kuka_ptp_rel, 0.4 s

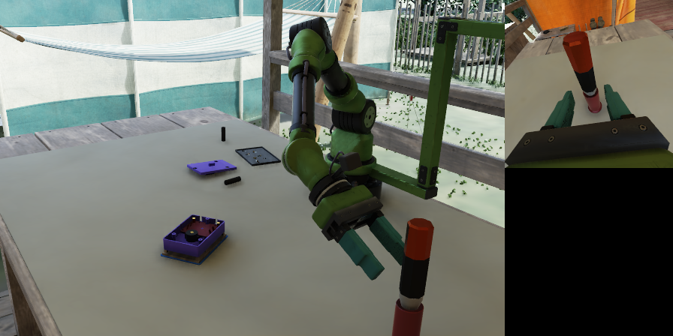R joints -17 44 27 88 53 42 58, 382 466 151, -7 87 -50, 100 7 -1, 56. Camera 923 906 548, -53 -77 -35, -83 56 1

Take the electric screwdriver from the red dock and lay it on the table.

PTP_REL {A1 -4.09, A2 2.37, A3 -0.57, A4 -3.35, A5 1.56, A6 -3.66, A7 2.82}
